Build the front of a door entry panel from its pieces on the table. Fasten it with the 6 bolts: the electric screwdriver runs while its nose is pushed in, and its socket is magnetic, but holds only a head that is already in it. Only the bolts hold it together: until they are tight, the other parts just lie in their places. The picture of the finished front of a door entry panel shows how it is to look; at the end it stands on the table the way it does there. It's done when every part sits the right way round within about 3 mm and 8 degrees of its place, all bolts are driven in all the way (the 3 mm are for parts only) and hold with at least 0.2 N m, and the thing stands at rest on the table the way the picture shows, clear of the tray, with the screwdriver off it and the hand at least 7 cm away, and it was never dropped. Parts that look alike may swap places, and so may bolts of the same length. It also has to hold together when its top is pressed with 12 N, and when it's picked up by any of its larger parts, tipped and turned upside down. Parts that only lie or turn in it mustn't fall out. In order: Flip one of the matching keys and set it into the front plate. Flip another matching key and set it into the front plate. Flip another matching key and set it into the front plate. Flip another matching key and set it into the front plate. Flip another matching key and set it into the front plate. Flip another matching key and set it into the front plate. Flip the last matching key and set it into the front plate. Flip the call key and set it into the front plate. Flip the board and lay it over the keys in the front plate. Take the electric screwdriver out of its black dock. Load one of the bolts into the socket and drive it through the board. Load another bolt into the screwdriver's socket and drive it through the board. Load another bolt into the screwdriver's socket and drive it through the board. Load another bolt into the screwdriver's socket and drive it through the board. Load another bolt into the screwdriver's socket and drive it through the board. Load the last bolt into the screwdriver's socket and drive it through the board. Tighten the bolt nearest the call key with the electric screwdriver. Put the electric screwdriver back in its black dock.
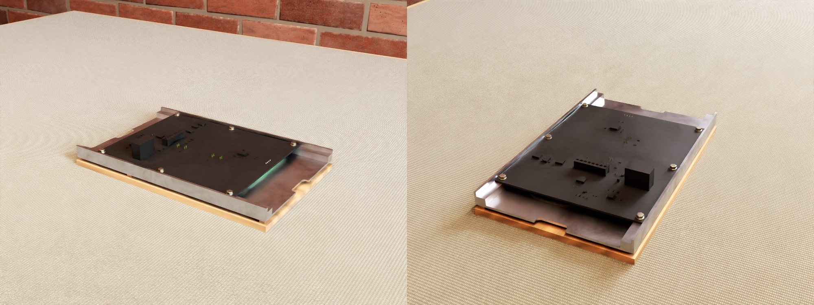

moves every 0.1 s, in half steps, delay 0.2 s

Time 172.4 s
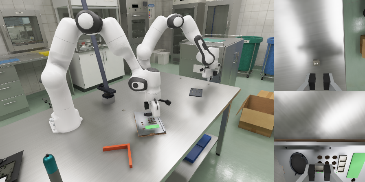C524 R519637464500600500513500401016e441501472 L660635599499600500582501557014e573508594

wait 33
R500502500
R500508500 L496514499500498500500
R500518500502502500500 L491532496500494500500
R502518499 L489538495500494500500
R502514499 L495528497
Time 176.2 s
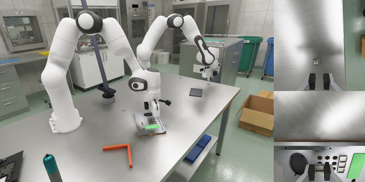C524 R519637464500600500513500401016e442502472 L659636599500600500582500557014e573508594

R502510500 L498516501500498498500
R500508500 L500512502
R500506498
L500504500500500502486
